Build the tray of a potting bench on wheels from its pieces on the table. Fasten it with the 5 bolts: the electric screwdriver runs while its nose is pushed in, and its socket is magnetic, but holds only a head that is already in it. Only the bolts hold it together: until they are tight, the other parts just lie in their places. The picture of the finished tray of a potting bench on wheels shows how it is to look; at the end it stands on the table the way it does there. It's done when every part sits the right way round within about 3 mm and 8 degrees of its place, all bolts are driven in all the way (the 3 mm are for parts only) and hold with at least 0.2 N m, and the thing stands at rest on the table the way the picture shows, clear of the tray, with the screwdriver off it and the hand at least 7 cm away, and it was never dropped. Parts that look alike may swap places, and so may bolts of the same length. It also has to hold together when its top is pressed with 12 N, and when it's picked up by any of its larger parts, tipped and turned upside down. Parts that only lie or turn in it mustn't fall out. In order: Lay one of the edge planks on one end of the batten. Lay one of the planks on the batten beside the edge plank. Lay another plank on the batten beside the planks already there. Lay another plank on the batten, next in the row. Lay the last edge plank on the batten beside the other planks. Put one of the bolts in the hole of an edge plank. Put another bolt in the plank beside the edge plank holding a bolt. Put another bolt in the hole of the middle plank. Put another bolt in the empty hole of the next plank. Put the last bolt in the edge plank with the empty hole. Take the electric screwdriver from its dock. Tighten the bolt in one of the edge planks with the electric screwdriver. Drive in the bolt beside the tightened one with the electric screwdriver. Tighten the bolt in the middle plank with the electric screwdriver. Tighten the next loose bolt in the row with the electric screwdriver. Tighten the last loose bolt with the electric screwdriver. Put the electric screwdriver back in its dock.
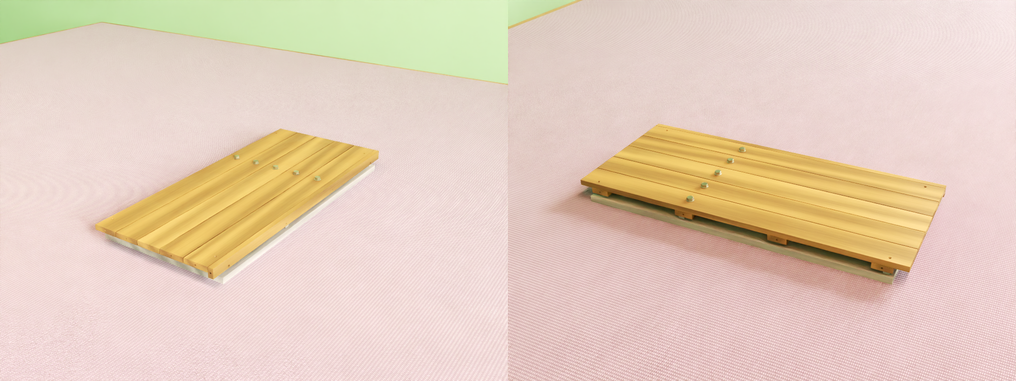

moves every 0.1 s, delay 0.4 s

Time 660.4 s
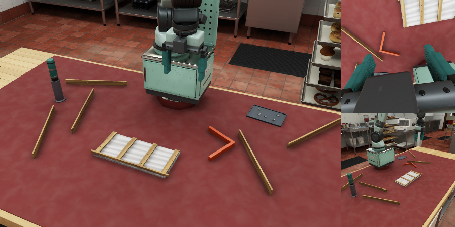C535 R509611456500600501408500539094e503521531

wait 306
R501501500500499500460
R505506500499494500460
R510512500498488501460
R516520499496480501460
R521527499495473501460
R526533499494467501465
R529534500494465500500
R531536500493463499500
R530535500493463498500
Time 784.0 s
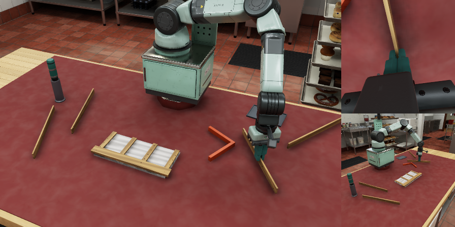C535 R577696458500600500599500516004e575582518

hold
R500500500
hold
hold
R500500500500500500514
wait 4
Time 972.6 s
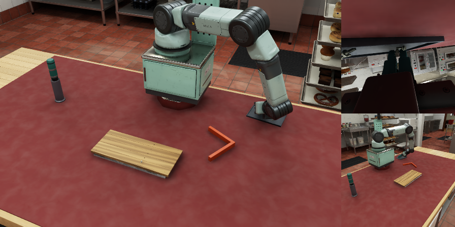C535 R595697539497557582400500496006e561591499

hold
hold
Re496502496
hold
hold
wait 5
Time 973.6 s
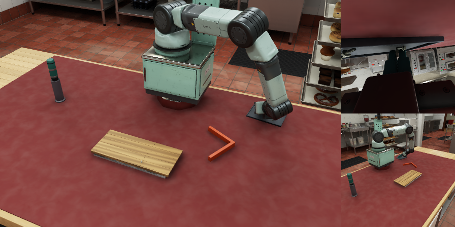C535 R595697539497557582400500496006e560591498

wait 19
R500493499
R499483498
R495474489497497500500
R490471477494494500500
R484473465491491499500
R479477456488489499500
R474483452487488498500
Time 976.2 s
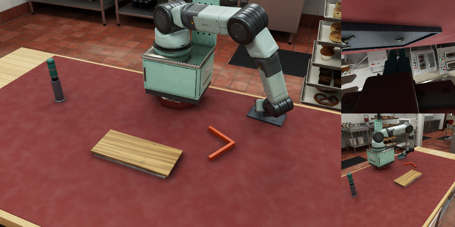C535 R594691537496558581400500495006e559585498

R470488453488487498500
R465493454488488497500
R463497455488489497500
R461499455488489497500
R461499457489489496500
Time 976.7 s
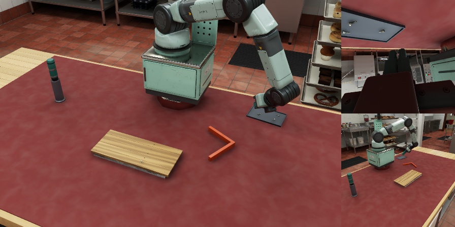C535 R583680515484573566403501476006e553570500

R459500459490489496500
R457501460490489496500
R457501463490489495500
R455501465489489494500
R454501469489489494500
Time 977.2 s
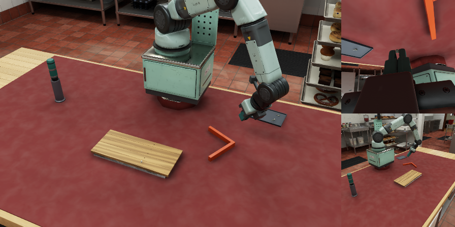C535 R563679492479586547410501457006e544561498

R452501472490489494500
R451501475491489493500
R449501478491489493500
R449502482491490493500
R448501483491489492500
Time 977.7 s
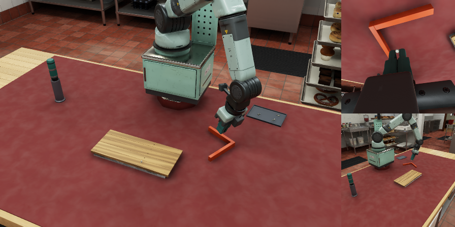C535 R536680474482595524421501439006e530554496

R447501485491489491500
R447500487491489491500
R448500488492489491500
R449499489492488490500
R448499490492487488500
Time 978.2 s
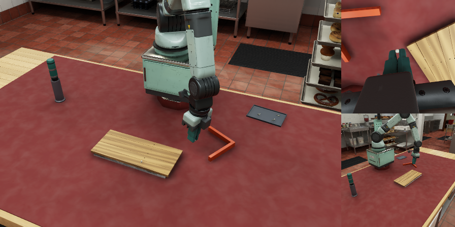C535 R512681465492599508433501426006e507549494

R450500492492487487500
R458505494493488489500
R465513495495490491500
R479518497497494494500
R490519499
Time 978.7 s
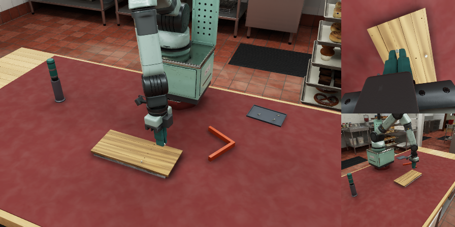C535 R486681460512599495451501413006e469550500

R498513500
R500506500500500500500
hold
hold
hold
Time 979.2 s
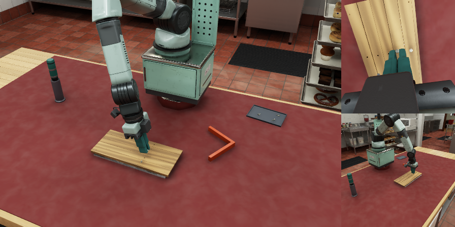C535 R476688459522597491460501408006e451561503

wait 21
R498501501
R496503501
R495505502
R494506502
R495506502
R496506501
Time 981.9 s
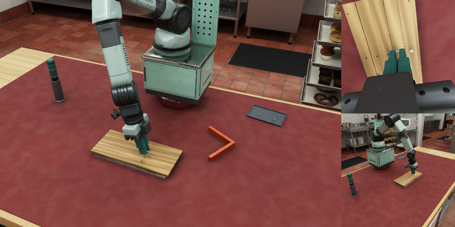C535 R476689459522597491460501408006e450561503

R498505501
R499504500
R500504500
hold
R500502500
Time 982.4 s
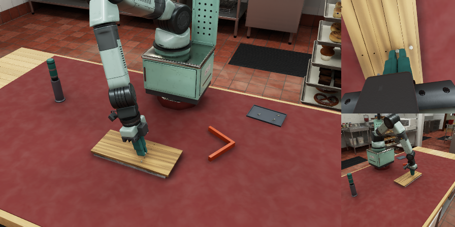C535 R473692460522597491460501408006e448564503

R500502500
hold
R500502500
R500502500
R500502500
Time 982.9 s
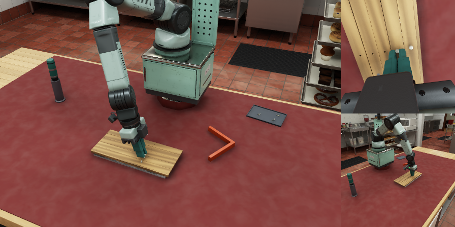C535 R473693460522597491460501408006e448565502

R500502500
hold
R500501500
hold
hold
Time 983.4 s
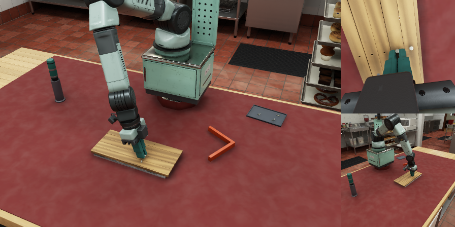C535 R473694460522597491460501408006e448566502

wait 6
R500500500500500500514
R500500500500500500506
hold
hold
hold
hold
hold
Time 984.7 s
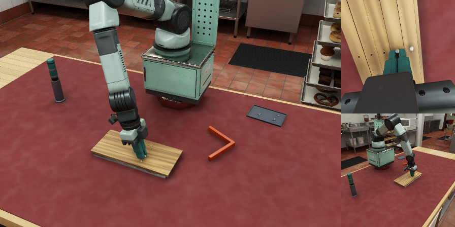C535 R473695460522597491460501408016e448566502

hold
hold
hold
hold
hold
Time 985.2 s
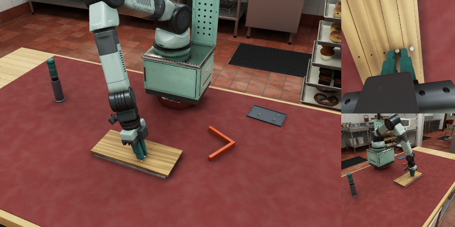C535 R473695460522597491460501408012e448566502

hold
hold
hold
hold
hold
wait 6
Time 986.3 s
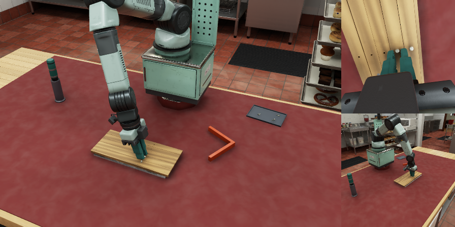C535 R473695460522597491460501408012e448566502

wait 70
R501498500
R502490501500501500500
R506480502501503501520
R519478506502508504500
R534480510504514507500
R544485514506518509500
R547489515507520510500
R551492516508522510500
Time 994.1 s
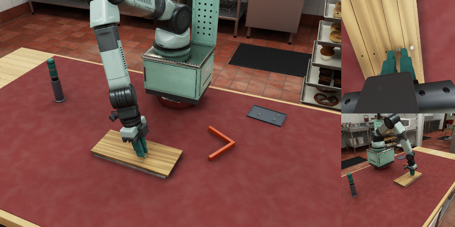C535 R477688461519598491456501410017e454558502

R550495516509522509500
R551497516510523508500
R552497516511523508500
R553498516512524507500
R553498516513524506500
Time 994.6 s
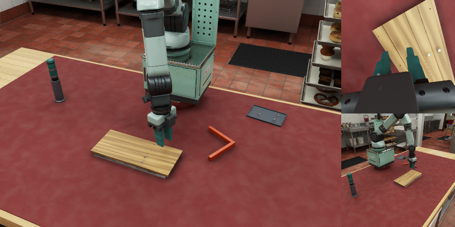C535 R498683468502600499429500430032e496547495

R553499518513524505500
R553500522514524504500
R553500525514525503500
R552499527514525501500
R551499530514525499500
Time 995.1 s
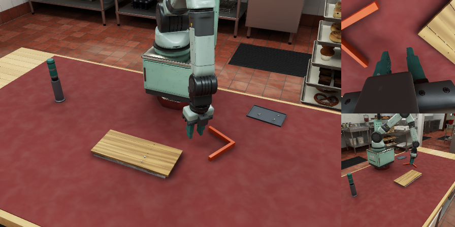C535 R528681477493597523405500470032e523550497

R550499533515525498500
R549498534514525497500
R547498535513525496500
R545499536513525495500
R544500537513525493500
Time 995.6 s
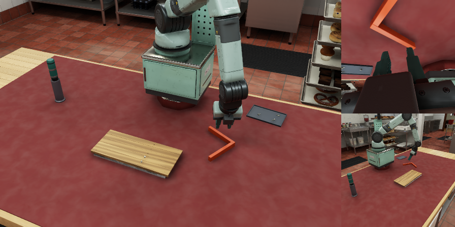C535 R553681490505589545401500510032e532556495

R542502539512525492500
R540504540511525491500
R536508539510523490500
R531511536508521491500
R523517531506518492500
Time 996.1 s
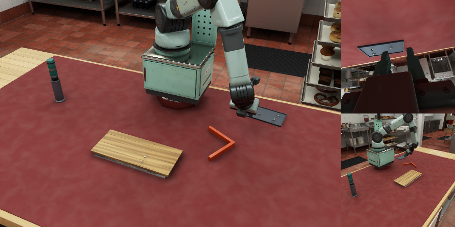C535 R577681509534575557415499552032e530562491

R515519521504513494500
R508519512502507496500
R503516505500503498500
R500510501
R499504500
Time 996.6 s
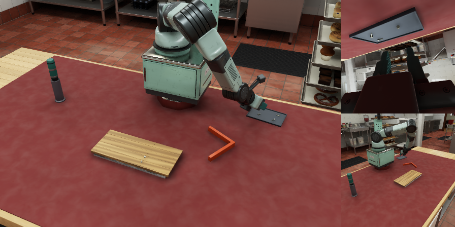C535 R594688529565558548441499581032e507594475

hold
hold
hold
hold
hold
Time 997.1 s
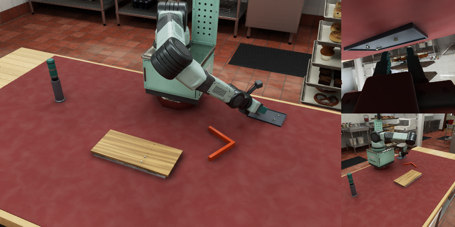C535 R595692530568557547443500582032e499606474

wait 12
R500500500500500500482
R499502500
R498504499
R498505498501499501500
R499506499
R500506500500500500500
R500506500
R500505500
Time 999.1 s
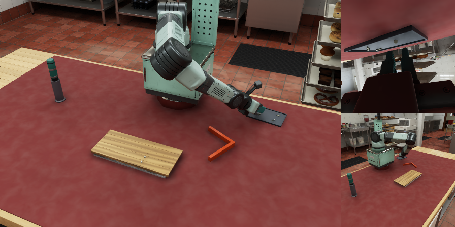C535 R594694530567557547443500582014e501605474

R500504500
R500503500
R500502500
R500502500
hold
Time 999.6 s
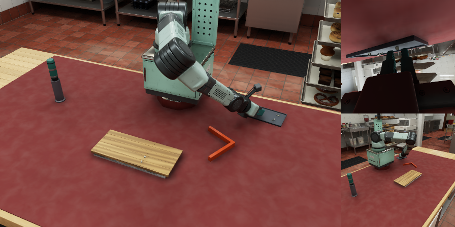C535 R594696530567557547443499582014e502607474

R500501500
R500502500
R500500500
hold
hold
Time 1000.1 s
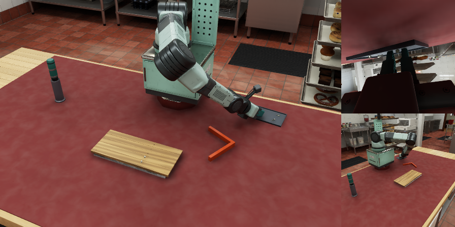C535 R594697529567557547443500582014e502608474

hold
hold
hold
hold
R500500500500500500486
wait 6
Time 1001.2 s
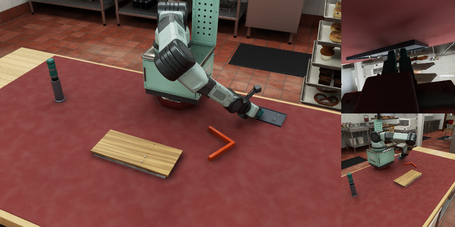C535 R594697529567557547443500582006e502608474

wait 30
R500494500
R499484499500499500500
R496478494499496501500e519453503
R491477487497492504500
R486477481496488505500
R481478472494483507500
R474479463491477509500
R467484459489475509500
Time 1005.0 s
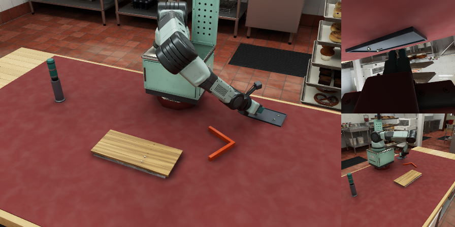C535 R593691528565558549440500580006e510590476

R462491460489475508500
R458496460489476507500
R457498460488476507500
R456500461488477505500
R455502463487477504500
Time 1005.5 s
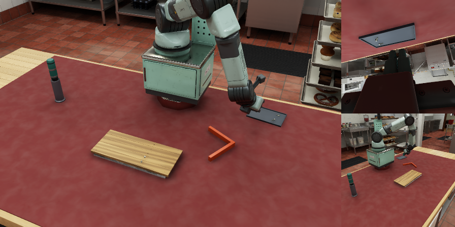C535 R578680509534575557414500550006e531561492

R453503464487478502500
R452502465487478501500
R449501466487477501500
R450501470487477500500
R448501472487476499500
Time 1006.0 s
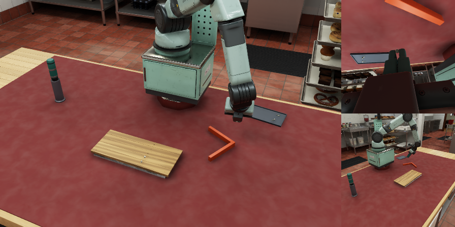C535 R557680491508587549401500516006e531556495

R447502475487476498500
R448502480488477496500
R448502482488478495500
R446501483488477494500
R446500484488476493500
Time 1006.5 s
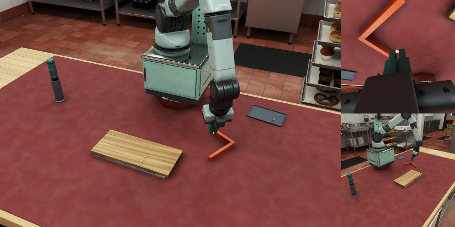C535 R531680475493596527403500475006e522551495

R448499488489475492500
R448499490489474491500
R452500494490474489500
R456501498492476489500
R463508500493479490500
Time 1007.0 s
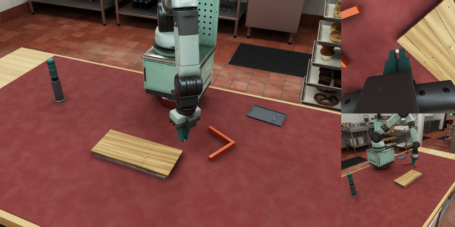C535 R503681466497600504422500437006e497547496

R473515501495484492500
R484519501498491495500
R493517501499497498500
R499511500
R500504500500500500500
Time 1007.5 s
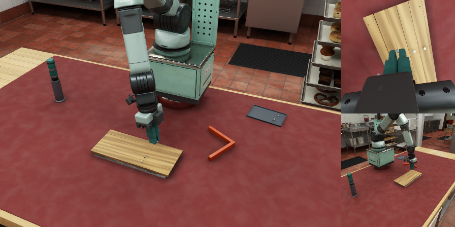C535 R481684464518598492457500410006e459553503

hold
hold
R500500500
hold
hold
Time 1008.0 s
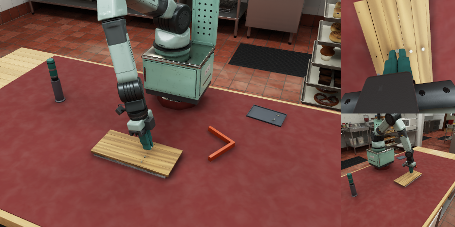C535 R479688464520598492459501409006e455558503

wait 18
R499501500
R497503501
R495505503
R494506503
R495506503
R496505502
R497505502
R498505501
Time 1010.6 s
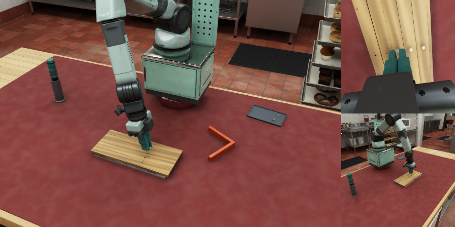C535 R477690465520598492459501409006e453559503

R499505500
R500503500
R500503500
hold
R500502499
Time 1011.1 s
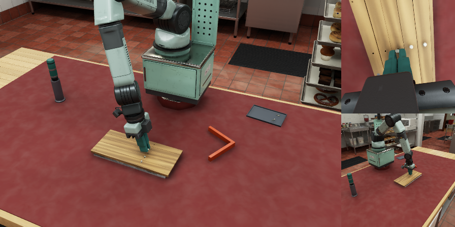C535 R476693466520598492459501409006e452561502

hold
R500502500
hold
R500502500
R500502500
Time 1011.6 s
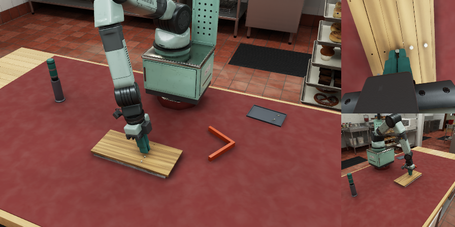C535 R476694466520598492459501409006e452562501

R500502500
hold
hold
hold
hold
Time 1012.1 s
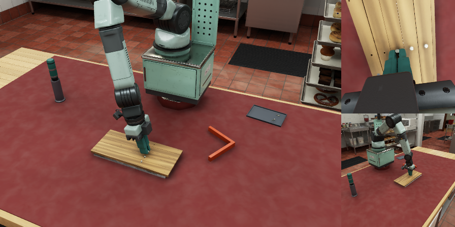C535 R476695466520598492459501409006e452562501

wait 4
R500501500500500500514
R500501500500500500506
hold
hold
hold
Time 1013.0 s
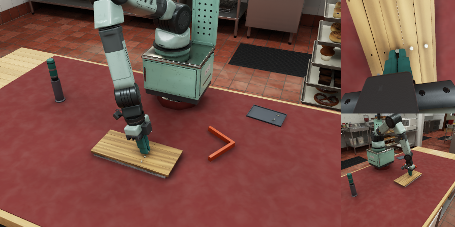C535 R476695466520598492459501409010e452563501

hold
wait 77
R502492501500500501500
R505482501500499501520e506484507
R517477502502497504500
R531480505503495507500
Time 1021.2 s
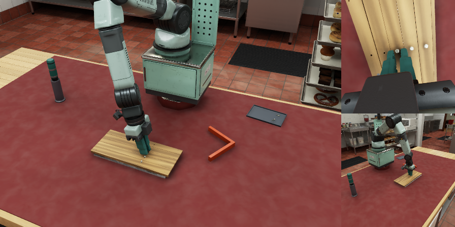C535 R476695466520598492459501409012e452563501

R545483506504494510500
R548488506504493511500
R550491507504493512500
R551493510504493513500
R550495511504493513500
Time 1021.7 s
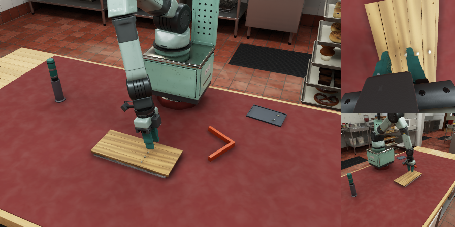C535 R487685467511599496465500406032e470551498

R552497511504492513500
R550499512503492513500e566504508
R551499514503492513500
R550499515502492513500
R550500517502492514500
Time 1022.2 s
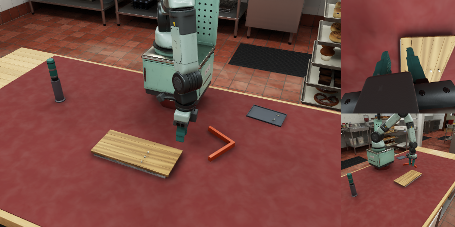C535 R513682472489599503477500403032e511547497

R546500520502492514500
R545499523502492513500
R543499526501492513500
R543499529500492514500
R541499531500492514500
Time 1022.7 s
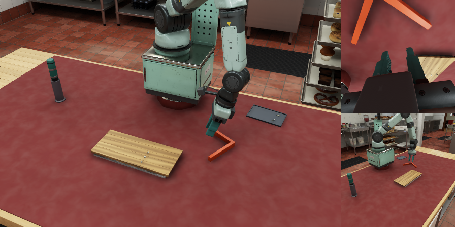C535 R538681480465593503491500400032e541551504

R540498532500492513500
R541499532499492512500
R541500530499493512500
R544502529499493512500
R545502527499494512500
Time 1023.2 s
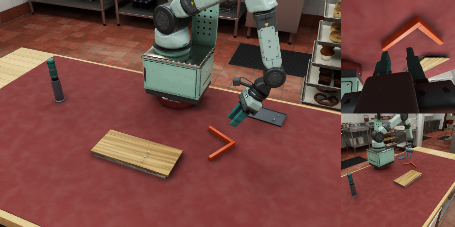C535 R560681495443582497506500400032e563559517

R546504524498494511500
R544505520498494510500
R544507519498494509500
R544509517498495508500
R537515514498496507500
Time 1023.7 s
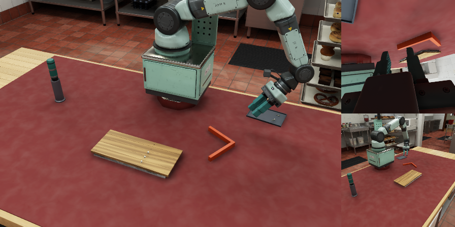C535 R583681509428568487517500402032e579575530

R529521510499497505500
R517521505499498503500
R508518502
R502512500
hold
